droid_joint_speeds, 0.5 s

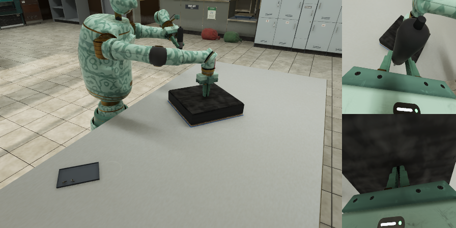R joints 105 28 -101 67 125 -97 131, 632 -206 845, 0 0 -100, 89 46 0, 7. L joints 91 26 -55 132 97 -114 90, 472 11 1060, 57 -48 -67, -65 -76 0, 35. Torso joints 221. Base. Camera 539 -1416 1407, -7 86 -50, 100 8 0

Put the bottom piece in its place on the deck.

[0.02, 0.00, 0.00, 0.02, 0.02, -0.02, 0.02, 1.00, 0.00, 0.00, 0.00, 0.00, 0.00, 0.00, 0.00, 0.77, 0.000, 0.000, 0.000, 0.000]
